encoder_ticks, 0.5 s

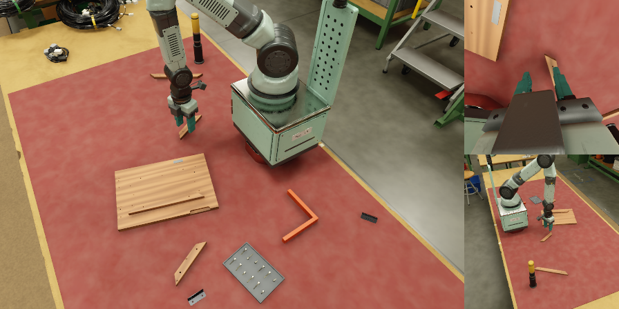R joints 32 44 -3 140 -32 -5 -25, 245 -198 827, 1 0 -100, 39 -92 0, 46. Camera 552 655 1690, -33 -57 -76, -86 51 -1
2410,2551,2013,3638,1689,1994,1762,46

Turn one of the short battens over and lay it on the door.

2554,2552,2001,3633,1561,1995,1655,46
